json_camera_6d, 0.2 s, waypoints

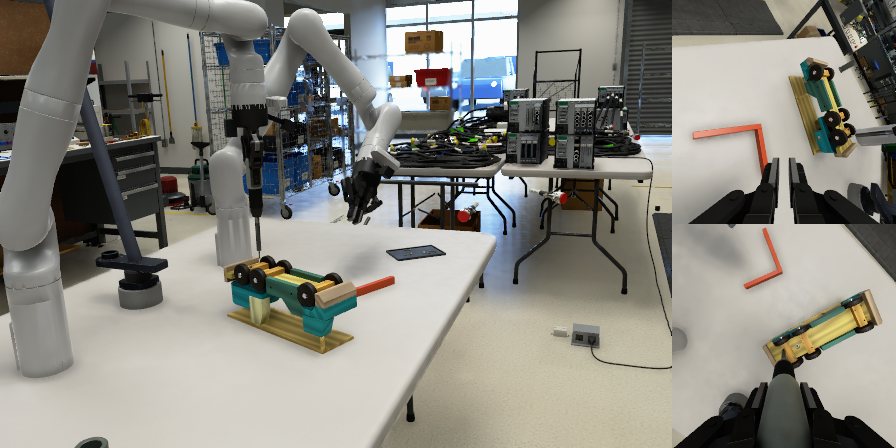R -176 -106 1282, 3 97 23, 31 21 -93, 35. L 48 -26 1485, -26 84 -47, -74 -49 -46, 10. Camera 509, -4 -97 -24
{"right": {"position": [-0.176, -0.106, 1.282], "rotation": [0.951, -0.100, 0.292, 0.307, 0.211, -0.928], "gripper": 0.035}, "left": {"position": [0.048, -0.026, 1.485], "rotation": [0.623, -0.230, -0.748, -0.738, -0.490, -0.464], "gripper": 0.010}}

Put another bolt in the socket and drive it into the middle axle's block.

{"right": {"position": [-0.176, -0.105, 1.281], "rotation": [0.951, -0.102, 0.291, 0.307, 0.212, -0.928], "gripper": 0.025}, "left": {"position": [0.070, -0.024, 1.516], "rotation": [0.743, -0.095, -0.662, -0.633, -0.418, -0.651], "gripper": 0.010}}
